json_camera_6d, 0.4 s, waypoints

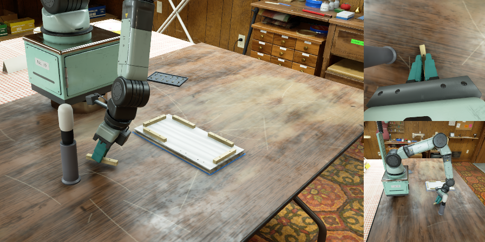R -223 92 1167, -44 73 53, 32 -42 85, 10. Camera 655, 5 -89 -46
{"arm": {"position": [-0.223, 0.092, 1.167], "rotation": [-0.839, -0.542, 0.043, 0.317, -0.424, 0.848], "gripper": 0.010}}

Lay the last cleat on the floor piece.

{"arm": {"position": [-0.181, 0.046, 1.148], "rotation": [-0.806, -0.579, 0.124, 0.410, -0.396, 0.822], "gripper": 0.000}}
